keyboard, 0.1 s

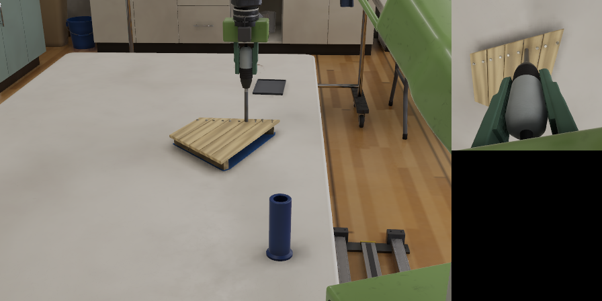R 44 456 1564, 0 100 0, 99 0 -13, 32. Base. Camera 1381, -1 39 92, 100 2 0

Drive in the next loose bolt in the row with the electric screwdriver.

> x9
